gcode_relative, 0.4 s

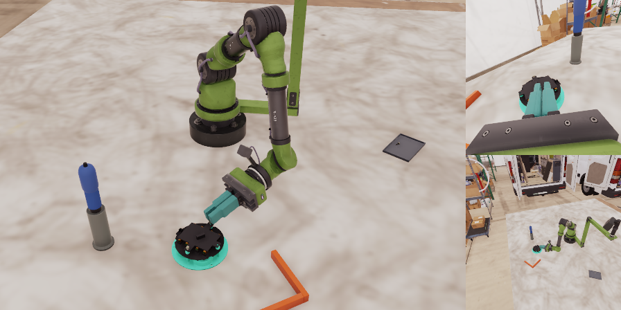R 426 57 62, 71 -66 -24, -67 -74 1, 6. Camera 1184 208 787, -80 -11 -59, -13 99 0

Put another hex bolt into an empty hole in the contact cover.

G91 G1 X0.0 Y0.0 Z-0.5 A0.0 B0.0 C0.0 S0.2
